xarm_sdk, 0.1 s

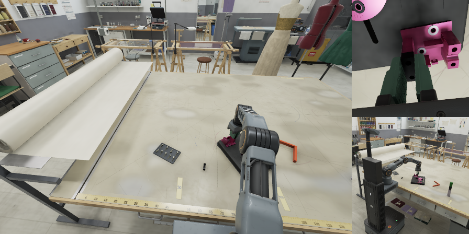R 661 -136 846, 0 1 -100, -44 90 0, 15. Base. Camera 25 174 1502, 76 7 -64, 9 -100 0
arm.set_servo_cartesian([660.5, -135.7, 846.1, 179.7, 0.3, -153.7])
arm.set_gripper_position(133)
base.move(0.0, 0.0, 0.0)

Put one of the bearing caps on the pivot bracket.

arm.set_servo_cartesian([661.6, -135.6, 845.0, 179.7, 0.3, -153.7])
arm.set_gripper_position(71)
